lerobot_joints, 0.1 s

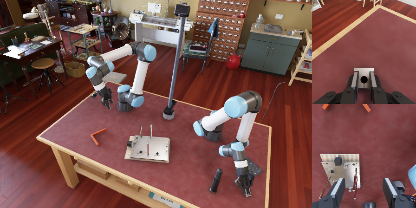R joints -19 -21 112 79 74 -130, 395 -325 302, -12 32 -94, -94 -34 0, 62. L joints -57 32 145 221 79 168, 472 723 28, 54 46 -71, 65 -76 0, 18. Camera 1371 488 1252, -72 -33 -61, -42 91 2
{"right_j1.pos": -18.7, "right_j2.pos": -20.6, "right_j3.pos": 112.2, "right_j4.pos": 78.5, "right_j5.pos": 74.5, "right_j6.pos": -130.3, "right_grip.pos": 73, "left_j1.pos": -56.7, "left_j2.pos": 32.4, "left_j3.pos": 145.3, "left_j4.pos": 220.6, "left_j5.pos": 78.7, "left_j6.pos": 168.0, "left_grip.pos": 21}

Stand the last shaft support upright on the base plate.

{"right_j1.pos": -18.7, "right_j2.pos": -20.6, "right_j3.pos": 112.2, "right_j4.pos": 78.5, "right_j5.pos": 74.5, "right_j6.pos": -130.3, "right_grip.pos": 73, "left_j1.pos": -56.7, "left_j2.pos": 32.4, "left_j3.pos": 145.3, "left_j4.pos": 220.7, "left_j5.pos": 78.6, "left_j6.pos": 168.0, "left_grip.pos": 16}
